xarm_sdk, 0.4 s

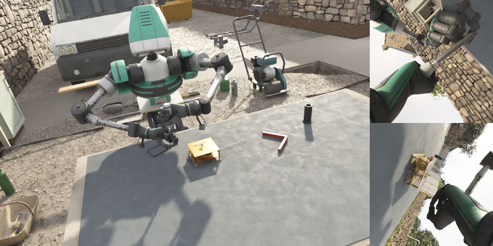R 577 -38 889, 91 33 -26, -34 94 0, 0, tips 17 41 105, 19 54 108, 7 43 71, -10 41 63, -22 40 57. L 605 -90 1040, 52 -86 -3, 86 51 7, 0, tips 35 -65 102, 20 -38 68, 5 -37 68, -9 -32 64, -22 -31 61. Base. Camera 1609 -162 1563, -87 16 -47, 26 96 -14
right.set_servo_cartesian([576.6, -37.9, 889.5, -179.1, 75.0, -159.0])
right.set_gripper_position(0)
right.move_thumb(17.4, 40.6, 105.4)
right.move_index(18.8, 53.8, 107.8)
right.move_middle(6.5, 43.4, 70.8)
right.move_ring(-10.2, 40.9, 63.4)
right.move_little(-21.6, 39.6, 56.6)
left.set_servo_cartesian([605.4, -89.5, 1039.8, 112.0, 86.0, 53.1])
left.set_gripper_position(0)
left.move_thumb(34.9, -65.3, 102.0)
left.move_index(19.7, -37.9, 68.3)
left.move_middle(5.2, -36.5, 68.1)
left.move_ring(-9.2, -32.0, 63.6)
left.move_little(-22.0, -31.0, 60.5)
base.move(0.0, 0.0, 0.0)

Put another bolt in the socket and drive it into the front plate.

right.set_servo_cartesian([576.4, -37.9, 889.6, -179.0, 75.0, -158.9])
right.move_thumb(17.3, 40.8, 105.3)
right.move_index(19.3, 53.4, 107.1)
right.move_middle(6.4, 43.7, 70.3)
right.move_ring(-10.2, 41.0, 63.6)
right.move_little(-21.1, 39.6, 55.9)
left.set_servo_cartesian([597.0, -90.3, 1041.2, 95.6, 84.9, 33.1])
left.move_thumb(33.9, -69.4, 99.5)
left.move_index(20.6, -43.9, 56.4)
left.move_middle(4.9, -43.5, 57.1)
left.move_ring(-11.1, -42.0, 54.7)
left.move_little(-22.6, -41.7, 48.0)
